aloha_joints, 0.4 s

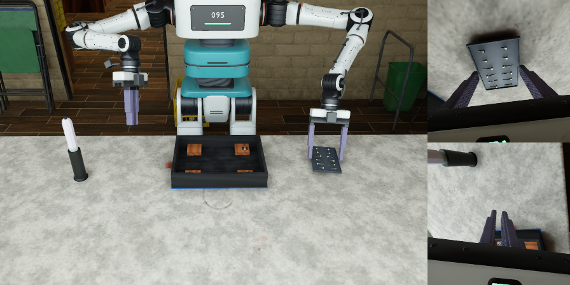R joints 56 70 -58 128 -119 82 -8, 459 -298 149, 43 0 -91, -80 47 -38, 12. L joints 92 72 -121 106 64 -41 40, 495 379 24, 42 -6 -91, 13 99 0, 96. Torso joints 346. Base. Camera 1538 -31 781, -83 1 -56, 1 100 0
[1.601, 1.259, -2.108, 1.850, 1.121, -0.719, 0.694, 0.75, 0.977, 1.224, -1.004, 2.228, -2.079, 1.428, -0.141, 0.10, 0.346, 0.000, 0.000, 0.000]

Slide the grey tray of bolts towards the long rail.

[1.590, 1.260, -2.095, 1.924, 1.045, -0.753, 0.790, 0.67, 0.975, 1.227, -1.004, 2.230, -2.079, 1.425, -0.141, 0.10, 0.346, 0.000, 0.000, 0.000]
